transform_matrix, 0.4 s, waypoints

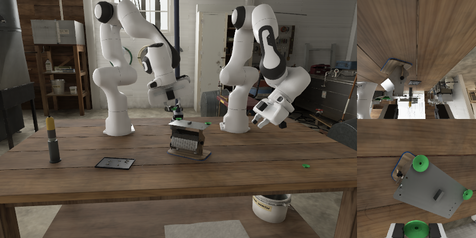R 389 -56 229, 0 27 -96, 1 96 27, 29. L 513 298 179, 0 -65 -76, 100 0 0, 44. Camera 1491 -138 473, -96 9 -27, 9 100 1
right matrix: -1.000 0.005 0.002 0.389 0.005 0.963 0.271 -0.056 0.000 0.271 -0.963 0.229; gripper: 0.029
left matrix: -0.005 1.000 -0.002 0.513 0.756 0.003 -0.655 0.298 -0.655 -0.005 -0.756 0.179; gripper: 0.044

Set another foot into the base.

right matrix: -1.000 0.001 0.001 0.382 0.001 1.000 0.003 -0.067 -0.001 0.003 -1.000 0.197; gripper: 0.000
left matrix: 0.002 1.000 0.003 0.546 0.923 -0.001 -0.385 0.385 -0.385 0.003 -0.923 0.142
